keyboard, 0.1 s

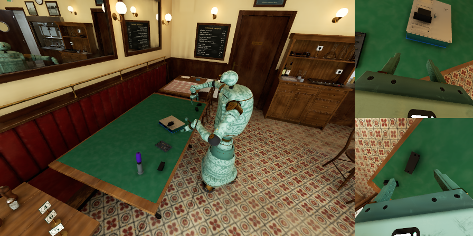R 286 865 1870, 24 97 5, -74 22 -64, 100. L 111 886 1240, -48 71 52, 74 0 67, 70. Base. Camera 996, 2 52 86, 100 -4 0

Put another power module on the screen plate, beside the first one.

R> d2 f5 s1 k1 q6 l1
